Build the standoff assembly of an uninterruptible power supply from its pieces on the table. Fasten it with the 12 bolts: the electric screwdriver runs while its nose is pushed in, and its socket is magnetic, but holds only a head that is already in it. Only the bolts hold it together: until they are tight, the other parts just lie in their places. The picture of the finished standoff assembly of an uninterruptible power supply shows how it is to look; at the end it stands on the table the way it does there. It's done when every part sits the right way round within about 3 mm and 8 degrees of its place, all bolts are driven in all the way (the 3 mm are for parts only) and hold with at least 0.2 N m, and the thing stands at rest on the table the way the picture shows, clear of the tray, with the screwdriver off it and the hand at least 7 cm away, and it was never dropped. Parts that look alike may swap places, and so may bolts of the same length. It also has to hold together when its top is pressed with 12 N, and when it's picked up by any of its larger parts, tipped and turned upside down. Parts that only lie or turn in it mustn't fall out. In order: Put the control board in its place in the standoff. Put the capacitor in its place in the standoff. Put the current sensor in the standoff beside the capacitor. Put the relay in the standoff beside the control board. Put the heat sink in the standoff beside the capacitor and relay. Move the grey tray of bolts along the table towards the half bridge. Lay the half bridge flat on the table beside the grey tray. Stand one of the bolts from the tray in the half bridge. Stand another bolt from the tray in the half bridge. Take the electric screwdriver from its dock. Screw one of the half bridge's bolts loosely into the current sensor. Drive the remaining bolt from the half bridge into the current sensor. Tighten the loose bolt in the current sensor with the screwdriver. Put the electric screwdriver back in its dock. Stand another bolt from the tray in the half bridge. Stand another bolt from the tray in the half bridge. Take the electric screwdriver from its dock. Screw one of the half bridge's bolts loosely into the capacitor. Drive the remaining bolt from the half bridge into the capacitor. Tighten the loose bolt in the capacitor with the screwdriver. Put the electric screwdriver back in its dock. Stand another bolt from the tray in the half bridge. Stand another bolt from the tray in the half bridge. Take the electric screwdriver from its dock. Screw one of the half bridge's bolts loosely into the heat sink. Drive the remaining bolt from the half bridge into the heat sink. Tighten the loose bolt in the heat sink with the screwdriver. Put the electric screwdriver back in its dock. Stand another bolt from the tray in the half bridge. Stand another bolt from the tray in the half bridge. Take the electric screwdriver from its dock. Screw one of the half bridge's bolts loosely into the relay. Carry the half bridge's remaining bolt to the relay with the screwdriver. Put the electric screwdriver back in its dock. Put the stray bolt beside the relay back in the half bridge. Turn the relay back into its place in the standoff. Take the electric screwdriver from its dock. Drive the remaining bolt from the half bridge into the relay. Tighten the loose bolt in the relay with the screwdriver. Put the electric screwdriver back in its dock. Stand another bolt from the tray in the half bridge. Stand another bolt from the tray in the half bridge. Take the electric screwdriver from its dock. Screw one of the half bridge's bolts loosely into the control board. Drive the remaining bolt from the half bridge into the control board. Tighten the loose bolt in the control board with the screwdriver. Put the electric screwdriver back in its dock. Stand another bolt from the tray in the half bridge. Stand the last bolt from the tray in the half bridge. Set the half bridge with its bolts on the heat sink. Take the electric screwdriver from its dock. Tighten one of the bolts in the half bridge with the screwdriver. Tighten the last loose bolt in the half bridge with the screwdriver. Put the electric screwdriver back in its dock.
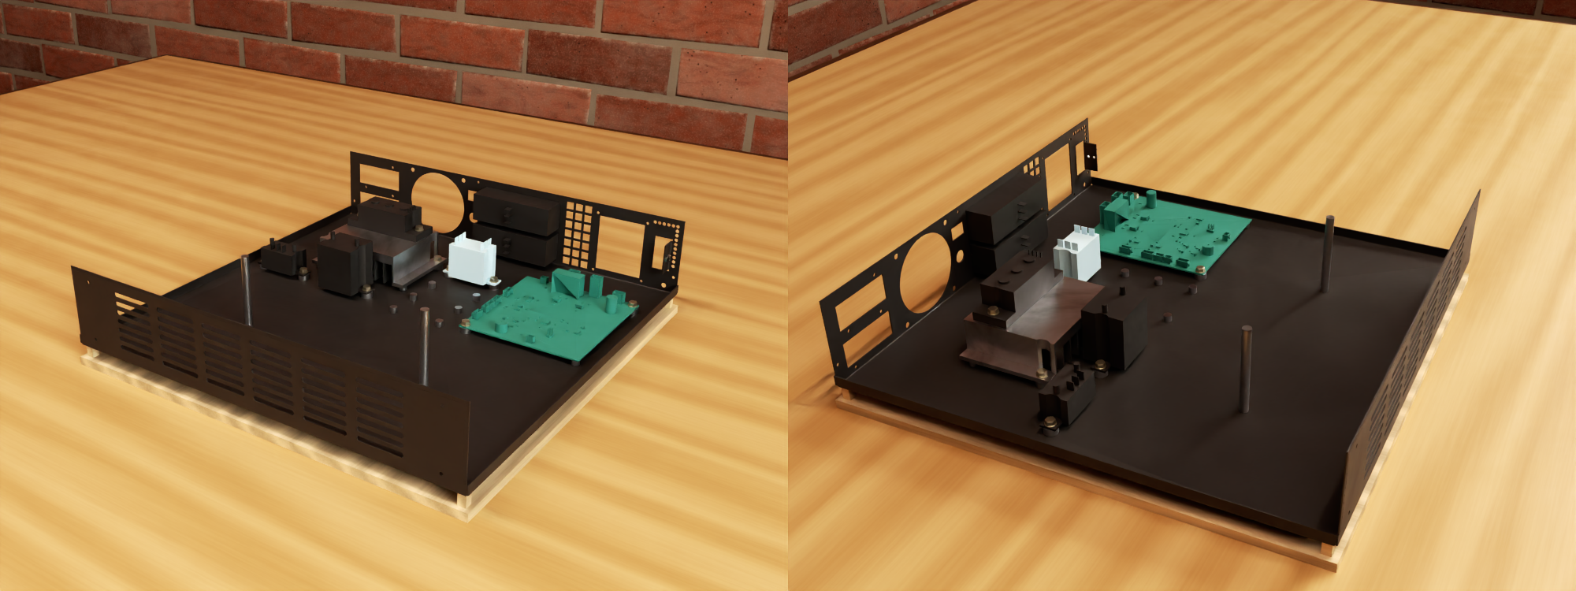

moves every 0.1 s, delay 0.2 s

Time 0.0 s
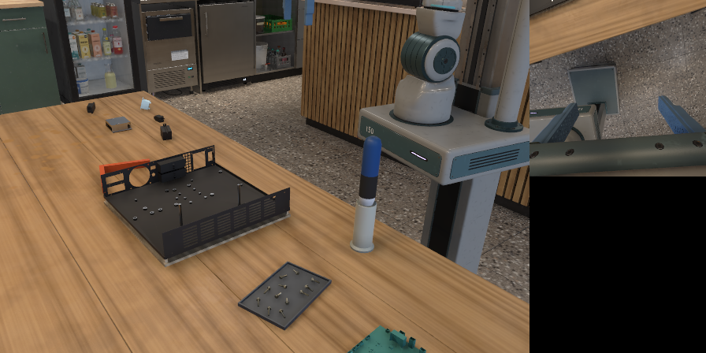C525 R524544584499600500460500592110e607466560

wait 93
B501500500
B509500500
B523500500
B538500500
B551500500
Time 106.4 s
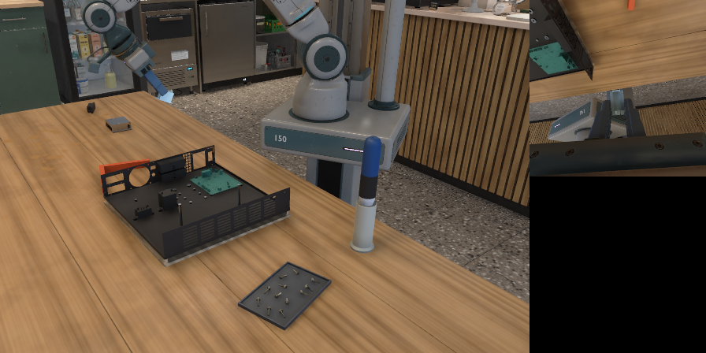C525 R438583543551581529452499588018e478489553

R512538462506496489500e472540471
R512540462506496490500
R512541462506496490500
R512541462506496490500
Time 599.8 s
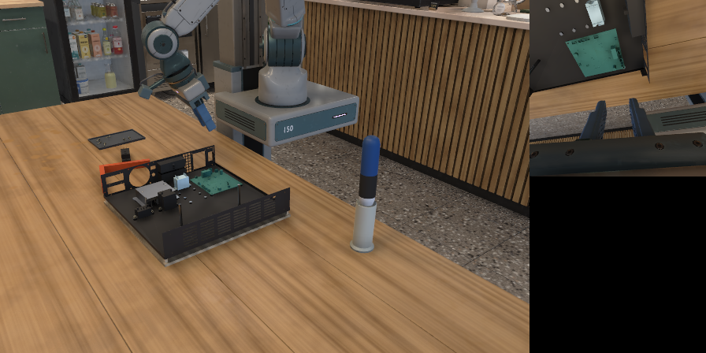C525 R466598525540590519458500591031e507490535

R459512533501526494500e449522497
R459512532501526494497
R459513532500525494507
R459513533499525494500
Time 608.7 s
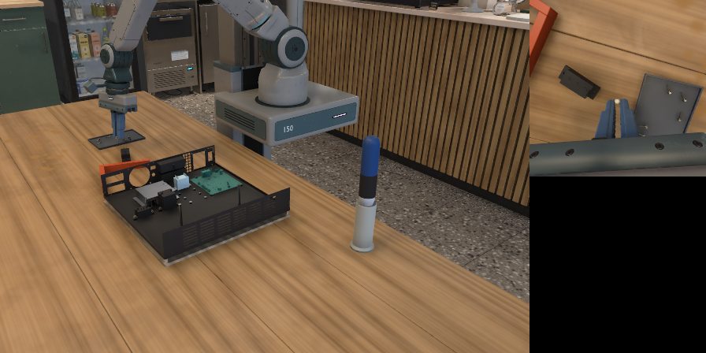C525 R395625578492599486415501553006e452500564

R507497491488472503500e493499528
R507497492487472502500
R508497492487472501500
R509499494488473500500
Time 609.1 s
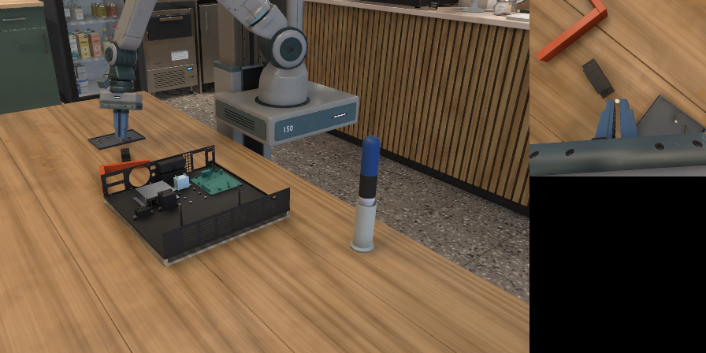C525 R398625575496595468401501515006e449497578

R507502495490477499500
R506507496493484499500
R503511498496492499500
R501511499
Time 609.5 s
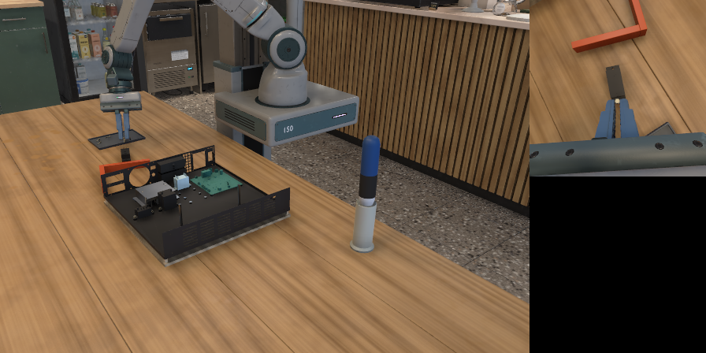C525 R401625572510589455402501480006e445500585

R500506500
hold
hold
hold
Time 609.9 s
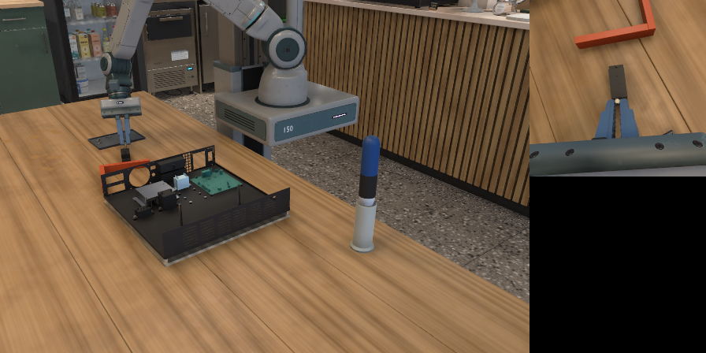C525 R401628572513587453403501476006e441504587

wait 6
R499503500501497499500
R498507500501495497500
R497508500501494497500
R498507500501496497500
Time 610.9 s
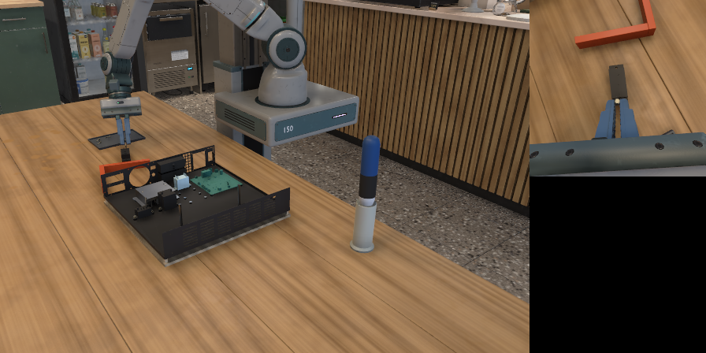C525 R401628572513588454403502475006e441504586

R500504500
R500504499500499500500
hold
R500502500
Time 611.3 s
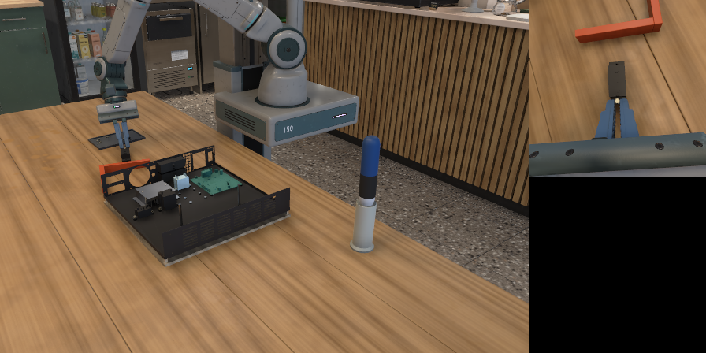C525 R400631572520587456405506469006e438508585

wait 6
R500501500
hold
R500499500
R500498499
hold
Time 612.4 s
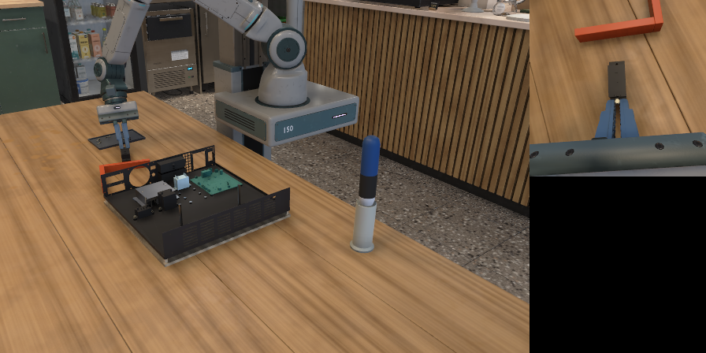C525 R400632572520587455405505469006e438508585

hold
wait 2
R500501500
R500502499
R500502499
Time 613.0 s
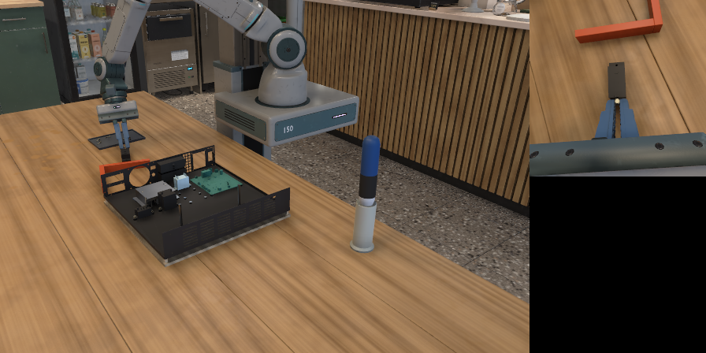C525 R400631572520587456405505469006e439508585

hold
R500501500
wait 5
R500500500
R500499500
R500498500
hold
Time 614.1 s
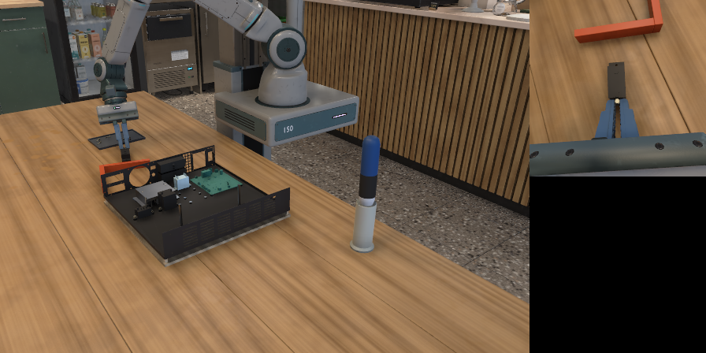C525 R400632571520587455405505469006e438508585

R500498501
hold
R500500501
R500502500
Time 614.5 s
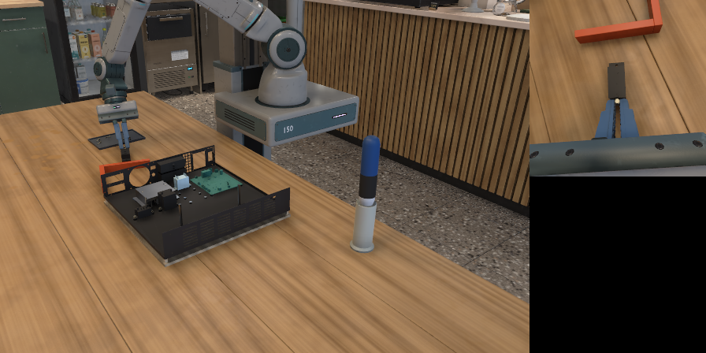C525 R400631571520587456405505469006e439508585

R499503500
R499503500
hold
hold
